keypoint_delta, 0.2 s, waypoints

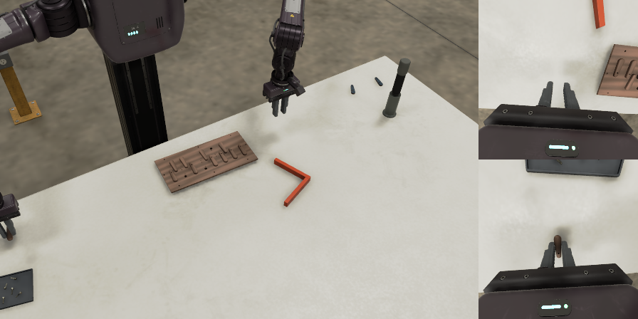R -647 1117 753, 0 100 0, -91 0 -42, 13. L 134 1055 1190, -1 100 0, -88 0 -48, 21. Base. Camera 1148, 0 74 68, 100 0 0

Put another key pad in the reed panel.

R520470510487500495511500506 L500500500500500501500500501
